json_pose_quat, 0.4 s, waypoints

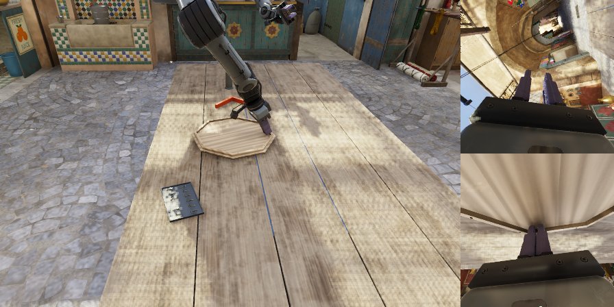R 372 -220 29, 39 21 -90, -50 87 -2, 6. L 426 166 411, 20 -96 21, 61 -4 -79, 27. Base. Camera 389 -1292 595, -13 83 -54, 99 16 1
{"right": {"position": [0.372, -0.220, 0.029], "rotation": [0.221, -0.253, 0.940, 0.050], "gripper": 0.006}, "left": {"position": [0.426, 0.166, 0.411], "rotation": [0.316, 0.135, 0.615, -0.710], "gripper": 0.027}, "base": [0.000, 0.000, 0.000]}

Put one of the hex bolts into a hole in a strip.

{"right": {"position": [0.372, -0.220, 0.028], "rotation": [0.221, -0.253, 0.941, 0.048], "gripper": 0.020}, "left": {"position": [0.426, 0.165, 0.411]}}
